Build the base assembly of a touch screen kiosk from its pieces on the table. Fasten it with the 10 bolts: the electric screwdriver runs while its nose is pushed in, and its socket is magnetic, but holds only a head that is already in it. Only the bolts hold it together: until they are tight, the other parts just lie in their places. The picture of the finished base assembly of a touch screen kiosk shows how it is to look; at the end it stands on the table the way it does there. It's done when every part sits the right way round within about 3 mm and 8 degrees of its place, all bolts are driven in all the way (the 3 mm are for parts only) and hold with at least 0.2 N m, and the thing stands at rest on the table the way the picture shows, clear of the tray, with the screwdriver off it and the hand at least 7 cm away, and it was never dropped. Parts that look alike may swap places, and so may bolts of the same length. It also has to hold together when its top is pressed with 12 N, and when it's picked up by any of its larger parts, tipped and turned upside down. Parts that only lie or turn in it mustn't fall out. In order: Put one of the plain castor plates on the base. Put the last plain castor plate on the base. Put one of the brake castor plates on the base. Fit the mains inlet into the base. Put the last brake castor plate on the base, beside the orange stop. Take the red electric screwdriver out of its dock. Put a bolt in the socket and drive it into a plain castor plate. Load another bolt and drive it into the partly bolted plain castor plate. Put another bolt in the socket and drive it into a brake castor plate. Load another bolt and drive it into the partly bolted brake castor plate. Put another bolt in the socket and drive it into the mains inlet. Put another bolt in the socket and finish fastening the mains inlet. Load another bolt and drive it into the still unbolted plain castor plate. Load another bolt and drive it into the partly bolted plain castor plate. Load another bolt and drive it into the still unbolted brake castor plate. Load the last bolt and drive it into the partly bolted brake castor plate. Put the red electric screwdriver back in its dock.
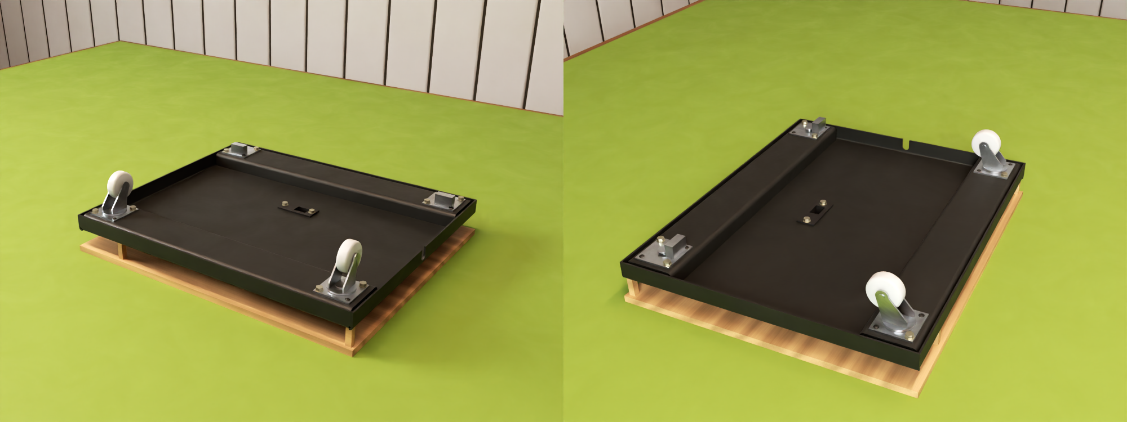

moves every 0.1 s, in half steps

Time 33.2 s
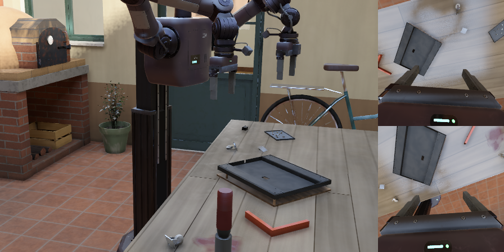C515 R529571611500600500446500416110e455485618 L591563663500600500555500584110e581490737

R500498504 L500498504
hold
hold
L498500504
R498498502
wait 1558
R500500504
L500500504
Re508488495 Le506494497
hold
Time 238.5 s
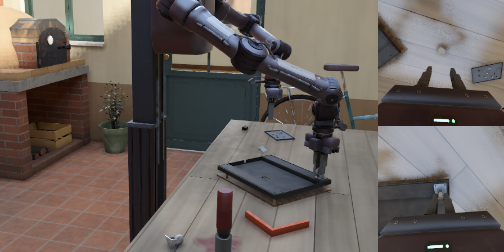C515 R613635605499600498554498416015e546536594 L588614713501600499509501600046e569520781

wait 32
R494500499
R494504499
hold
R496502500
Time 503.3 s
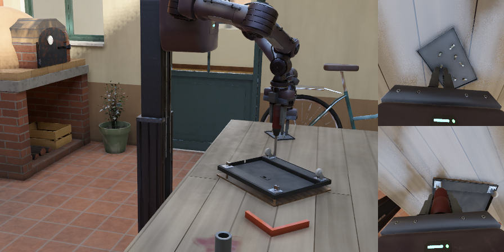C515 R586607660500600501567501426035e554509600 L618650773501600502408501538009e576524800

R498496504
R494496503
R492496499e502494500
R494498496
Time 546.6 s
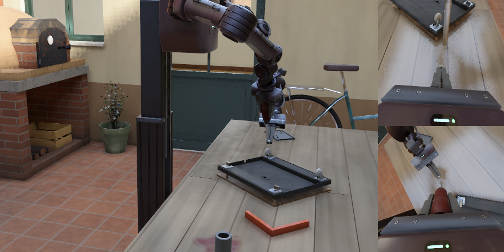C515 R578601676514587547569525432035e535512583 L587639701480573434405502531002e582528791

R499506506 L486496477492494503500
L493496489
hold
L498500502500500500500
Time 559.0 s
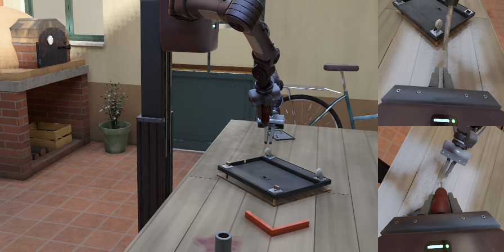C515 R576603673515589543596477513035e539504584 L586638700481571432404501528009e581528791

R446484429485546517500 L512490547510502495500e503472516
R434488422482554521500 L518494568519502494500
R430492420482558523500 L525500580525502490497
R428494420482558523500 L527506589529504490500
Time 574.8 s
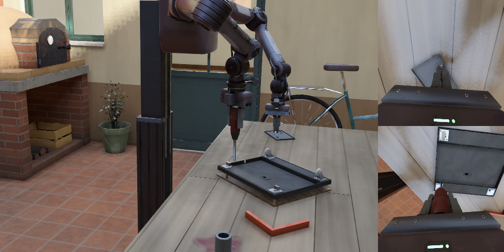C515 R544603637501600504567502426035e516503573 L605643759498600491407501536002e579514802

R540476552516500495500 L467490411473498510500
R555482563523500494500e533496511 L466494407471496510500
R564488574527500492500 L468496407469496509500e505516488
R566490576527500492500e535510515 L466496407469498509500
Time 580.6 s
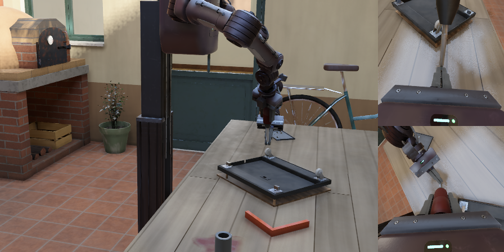C515 R580607680514587548569526433035e539515586 L585639698481570431404501528002e580531792

R498502502
R498500502
hold
R500498500
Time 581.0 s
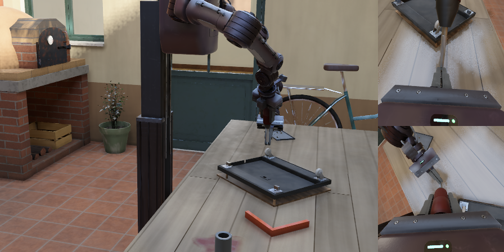C515 R580607680514587548569526433035e539515586 L585639698481570431404501528002e580531792

R498498502 L498496500
hold
R492498501
R492500499
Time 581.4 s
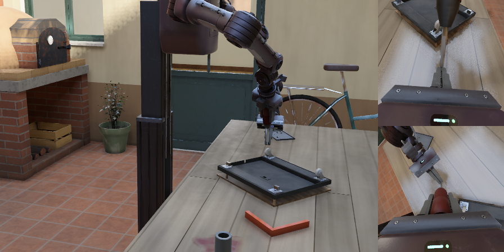C515 R580607681514587548569526433035e539515586 L585639698481570432404501528002e580531792

R496502496
R500500496e504494502
R502500498
R504498502 L498498500
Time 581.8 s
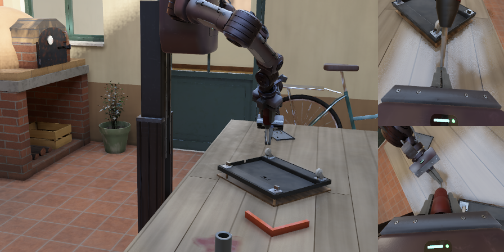C515 R580608680514586549570527433035e539515586 L585639698481570432404501528002e580531792

R499496506
R498496506
R492498503
R492500497
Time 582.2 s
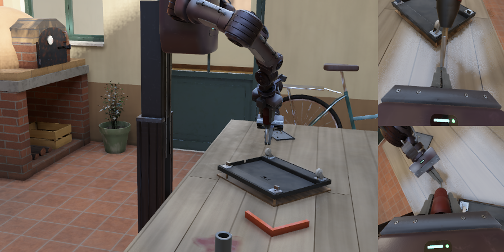C515 R579607681514587548569526433035e540515587 L585639698481570431404501528002e580531792

R495502494
hold
R500500500
R502500504495480490500
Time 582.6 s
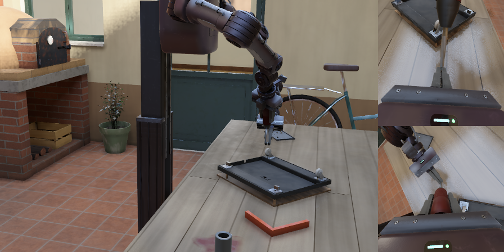C515 R580608680514586549571525434035e539515586 L585639698481570432404501528002e580531791

R500500504491446469500
R498500502488422455500e519476510
R498500500486414453500
R498500500486412453500
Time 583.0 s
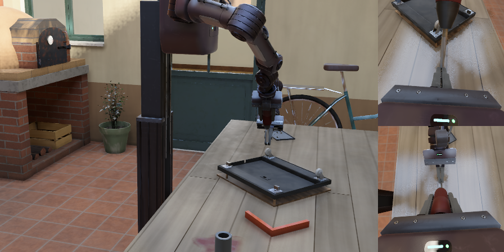C515 R580608681514586549599493485035e542511587 L585639698481570432404501528002e580531792

R498498502486412451500e521472514
R496498500489434463500
R498498500495468484500
hold
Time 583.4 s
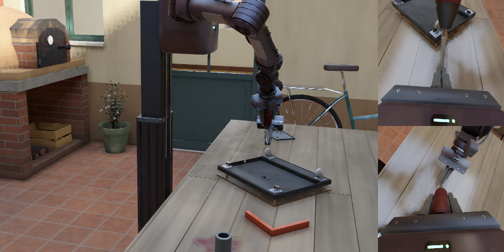C515 R580608681513586549593472525035e545506589 L585639698481570431404501528002e580531792

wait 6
R496498500
hold
R496498500500500500500
hold
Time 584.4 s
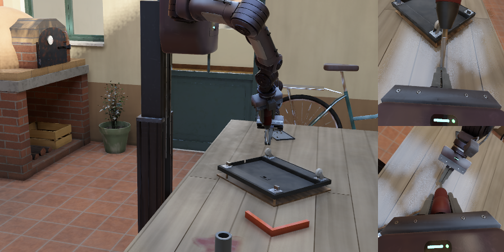C515 R580608681514586549593472524035e544507589 L585639698481570431404501528002e580531792

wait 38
L498500500500500500514
L498500500500500500508
hold
L498498500
hold
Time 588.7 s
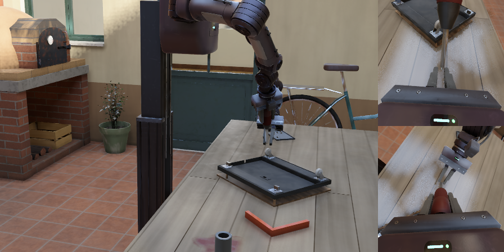C515 R580608681513586549593472524035e545507589 L585639698481570431404501528016e580531792

R500496500
R498494500
R496488496
R491482487500502500500 L498498502
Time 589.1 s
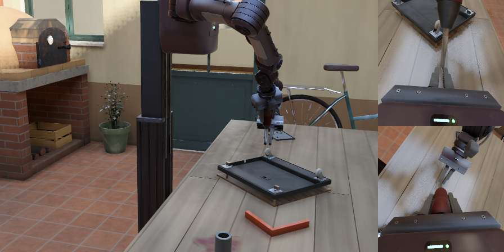C515 R580607680513586549593472524035e544506589 L585639698481570431404501528009e580531792

R480478476498510502500 L499496506500498500500
R469476465494518505500 L501492514502494504500
R454476452491528511500 L504488524507484511500
R443480443489538515500e460478471 L509484535512472519500
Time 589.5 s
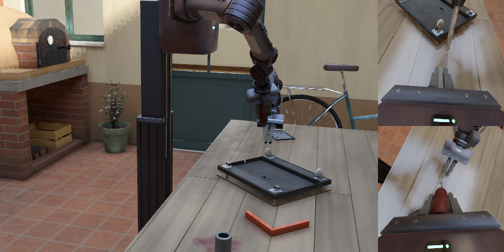C515 R573603673516589543597477512035e537503583 L586637701482571432402497522009e579529794

R431488438485546517500 L514486543519458532500e490480523
R427490436484550519500e460488477 L516488550525448540500
R427490436484552521500e448508474 L518488550527440542500e488478519
R423494431484552521500 L510492551528436547500
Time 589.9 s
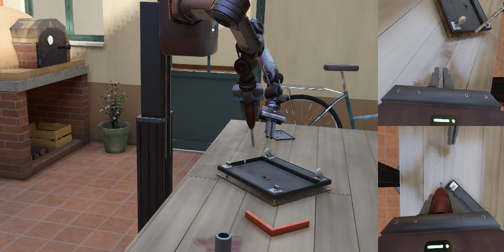C515 R558601659515595526597491478035e527501577 L589635711486578439407469481009e576525801

R423490431482550519500 L514490547526432546500
R421494431482550521500 L510498549526430544500
R425494434484550519500e453508484 L514496549527430540500
R429498440485546517500 L514498551527428538500e489490511
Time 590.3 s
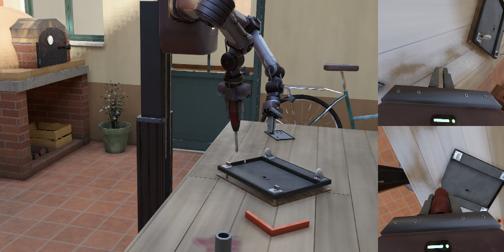C515 R542599644508599509582498443035e516501572 L593634722488585448445451432009e572523806

R438506449487538515500e463510491 L514500551525426536500
R455514462491528511500 L514502549523424534500e492490505
R472522480495516508500e486514499 L508506549523424534500
R489518491496506504500 L516500550524422530500
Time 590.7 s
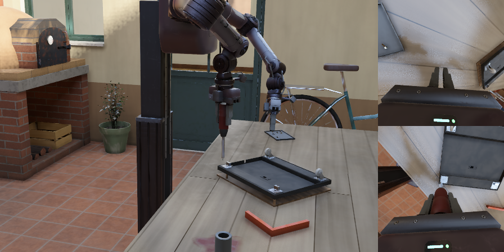C515 R533602636501600501568500427035e510502571 L596634733491591459505459409009e570521809

R496514498498502502500 L512502551522422528500
R502504500e496508500 L516498550520420524500
L512500551522420522500
L512500549520418520500
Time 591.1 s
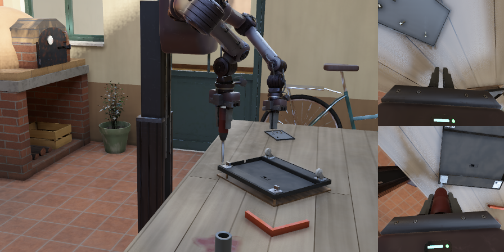C515 R533604635500600500568500426035e510505571 L599635745495595470564480426009e567520811

L512502549519418518500
L512504551519418518500
R498498502 L514508551517416513500
L514512551515416509500e498500500
